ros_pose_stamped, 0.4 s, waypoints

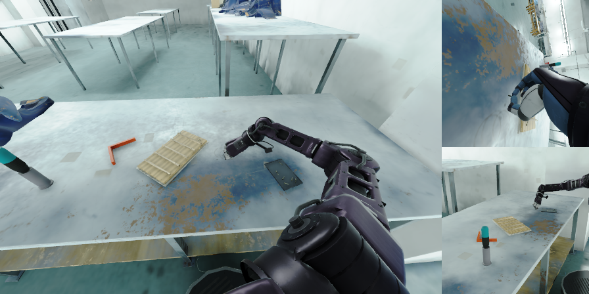R 460 -327 72, 45 0 -90, 1 100 1, 0, tips 14 32 90, 16 43 92, 5 36 60, -8 34 54, -18 34 48. Base. Head -34 44. Camera 118 -49 563, 59 -40 -70, -56 -83 0
pose: {position: {x: 0.4601, y: -0.3268, z: 0.0717}, orientation: {x: 0.006, y: 0.973, z: 0.004, w: 0.229}}
gripper: {position: 0.0000}
thumb: {thumb_x: 0.0143, thumb_y: 0.0316, thumb_z: 0.0902}
index: {index_x: 0.0160, index_y: 0.0427, index_z: 0.0916}
middle: {middle_x: 0.0053, middle_y: 0.0361, middle_z: 0.0605}
ring: {ring_x: -0.0082, ring_y: 0.0341, ring_z: 0.0535}
little: {little_x: -0.0182, little_y: 0.0336, little_z: 0.0483}
base: {forward: 0.0000, left: 0.0000, turn_left: 0.000}
head: {pan: -0.594, tilt: 0.776}

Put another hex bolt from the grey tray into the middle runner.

pose: {position: {x: 0.6080, y: -0.2911, z: 0.0768}, orientation: {x: -0.024, y: 0.896, z: -0.002, w: 0.443}}
thumb: {thumb_x: 0.0141, thumb_y: 0.0325, thumb_z: 0.0901}
index: {index_x: 0.0160, index_y: 0.0419, index_z: 0.0915}
middle: {middle_x: 0.0052, middle_y: 0.0362, middle_z: 0.0608}
ring: {ring_x: -0.0082, ring_y: 0.0341, ring_z: 0.0536}
little: {little_x: -0.0180, little_y: 0.0337, little_z: 0.0483}
base: {forward: 0.0001, left: 0.0002, turn_left: 0.000}
